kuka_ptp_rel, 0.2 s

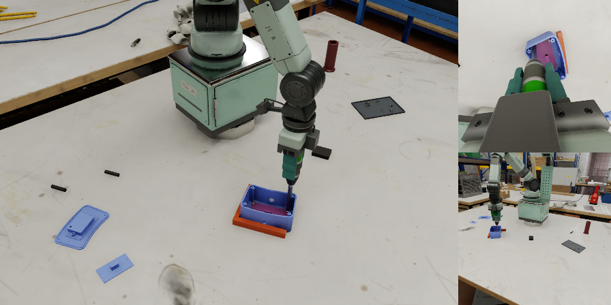R joints 38 39 31 120 -41 30 -1, 403 -125 157, 1 -1 -100, 40 -92 1, 35. Camera 875 -688 816, -59 48 -65, 63 78 0

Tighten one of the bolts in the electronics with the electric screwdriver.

PTP_REL {A1 0.31, A2 -0.42, A3 0.39, A4 0.05, A5 0.42, A6 0.38, A7 -0.35}
GRIP(0.0)
